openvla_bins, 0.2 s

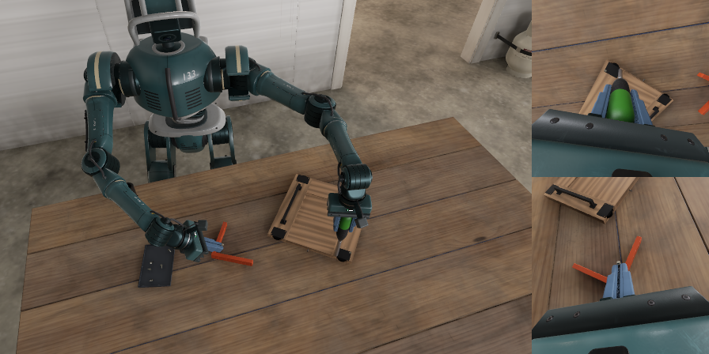R -145 211 1190, 65 31 69, 35 69 -64, 2. L 221 142 1127, -1 68 73, -100 -5 4, 32. Base. Camera 1847, 0 -68 -73

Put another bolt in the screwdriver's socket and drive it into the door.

128 128 128 128 128 128 0 127 125 125 128 128 128 0 128 128 128
